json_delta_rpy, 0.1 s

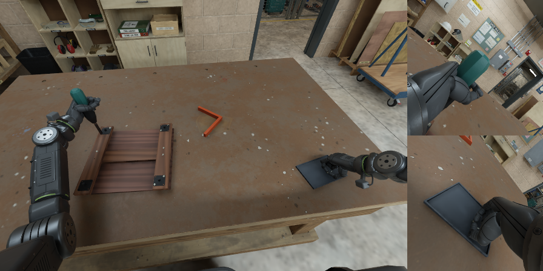R 406 -497 1, 0 0 -100, 95 31 0, 0, tips 15 31 90, 16 47 91, 5 36 58, -8 34 52, -18 34 47. L 700 296 184, 50 -87 -1, -86 -50 -9, 0, tips 12 -37 97, 18 -23 94, 6 -33 65, -8 -32 64, -19 -31 62. Base. Camera 128 -12 593, 65 -8 -75, -12 -99 0

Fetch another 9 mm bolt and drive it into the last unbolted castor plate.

{"right": {"position": {"x": -0.4, "y": 0.4, "z": -0.4}, "rotation": {"roll": 0.0, "pitch": 0.0, "yaw": -0.2}}}
